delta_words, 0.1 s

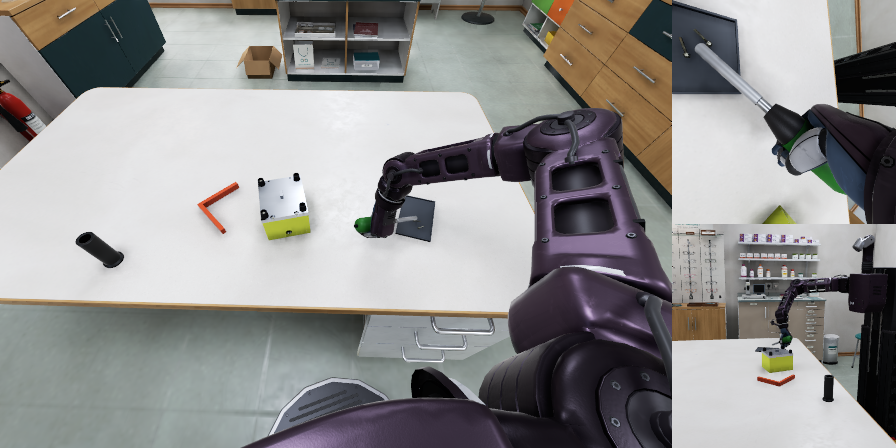R 85 577 411, -47 78 41, 24 56 -79, 0, tips 12 38 99, 17 36 102, 5 27 99, -10 38 102, -25 41 91. Base. Head -18 54. Camera 1394, 0 81 59, 100 0 0

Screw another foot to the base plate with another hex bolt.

R right 1 down 1 near 2 tipnear 1t508524487i497473480m501498498r500501500l500497499 B500500500
